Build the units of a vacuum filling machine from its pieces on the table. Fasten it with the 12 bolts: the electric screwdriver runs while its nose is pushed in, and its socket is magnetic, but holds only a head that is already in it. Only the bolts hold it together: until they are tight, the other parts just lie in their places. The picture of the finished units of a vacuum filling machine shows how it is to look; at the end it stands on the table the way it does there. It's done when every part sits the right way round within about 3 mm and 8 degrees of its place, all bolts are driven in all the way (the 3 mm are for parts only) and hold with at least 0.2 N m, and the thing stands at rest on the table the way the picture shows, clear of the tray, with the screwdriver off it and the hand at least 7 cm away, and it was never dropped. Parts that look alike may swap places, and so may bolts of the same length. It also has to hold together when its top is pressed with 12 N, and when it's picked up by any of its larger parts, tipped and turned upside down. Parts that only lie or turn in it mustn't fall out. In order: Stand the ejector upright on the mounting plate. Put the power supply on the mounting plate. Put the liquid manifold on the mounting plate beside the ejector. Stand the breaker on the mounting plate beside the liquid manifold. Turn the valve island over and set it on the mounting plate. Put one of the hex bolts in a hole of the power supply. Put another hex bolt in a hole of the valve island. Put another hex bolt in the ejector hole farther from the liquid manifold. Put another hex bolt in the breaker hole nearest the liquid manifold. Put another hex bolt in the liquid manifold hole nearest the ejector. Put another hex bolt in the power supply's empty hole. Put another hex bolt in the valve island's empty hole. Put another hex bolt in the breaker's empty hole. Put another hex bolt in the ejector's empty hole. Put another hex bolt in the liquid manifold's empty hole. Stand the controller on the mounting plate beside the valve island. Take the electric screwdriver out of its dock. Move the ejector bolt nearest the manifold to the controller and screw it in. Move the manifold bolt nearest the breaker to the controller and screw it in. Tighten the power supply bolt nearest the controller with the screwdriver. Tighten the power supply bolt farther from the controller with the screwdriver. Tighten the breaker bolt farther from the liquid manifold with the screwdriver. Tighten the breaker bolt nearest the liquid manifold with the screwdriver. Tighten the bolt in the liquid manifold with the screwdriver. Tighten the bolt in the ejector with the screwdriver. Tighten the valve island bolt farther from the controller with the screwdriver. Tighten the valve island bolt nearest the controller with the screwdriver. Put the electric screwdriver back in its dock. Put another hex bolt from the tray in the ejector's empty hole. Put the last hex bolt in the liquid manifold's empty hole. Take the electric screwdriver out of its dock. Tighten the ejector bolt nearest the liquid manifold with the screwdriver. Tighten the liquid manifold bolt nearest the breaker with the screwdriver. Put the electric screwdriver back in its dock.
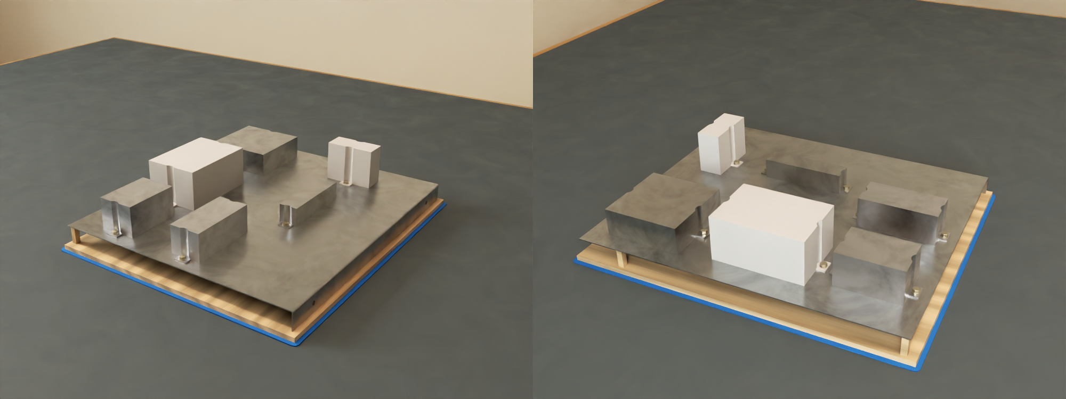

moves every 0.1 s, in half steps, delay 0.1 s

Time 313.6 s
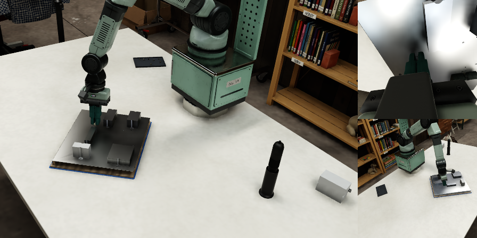C534 R439720555498599486599500488006e475589574

R500506500
hold
hold
hold
hold
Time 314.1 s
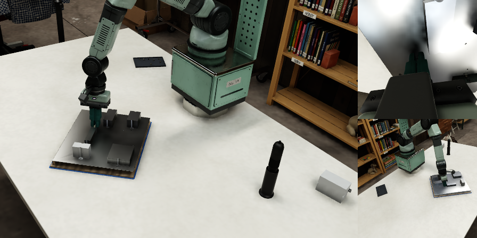C534 R439721555498599486599501488006e475589574

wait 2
R500500498
R499504494500502500500
R499506494
R499506496
R501504496
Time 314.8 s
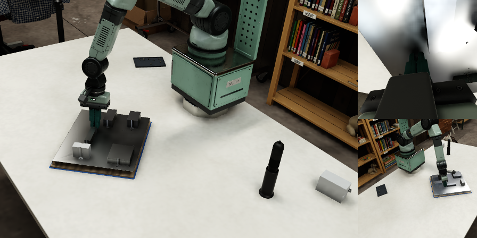C534 R439722554498599486599501487006e475590573

hold
hold
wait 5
R500502500
hold
